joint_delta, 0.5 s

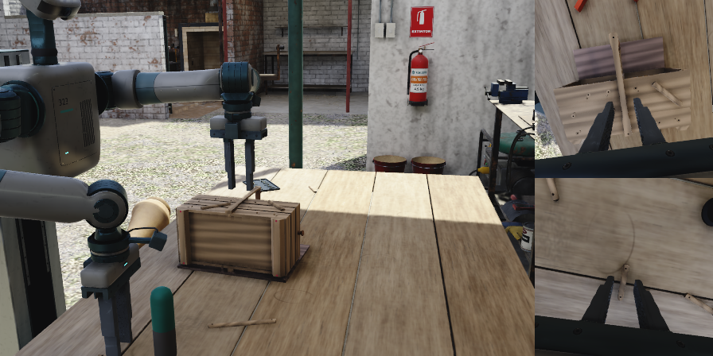R joints 83 77 -96 106 -95 78 -154, 500 -522 796, 0 0 -100, 5 -100 0, 36. L joints 93 7 -83 86 -89 98 -16, 597 -61 963, 1 1 -100, 100 -9 0, 36. Torso joints 638. Base. Camera 962 -1292 1329, -23 94 -26, 97 23 -2

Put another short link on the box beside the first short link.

R473501487498485459511494 L497501498501497497500500 T504 B500500500
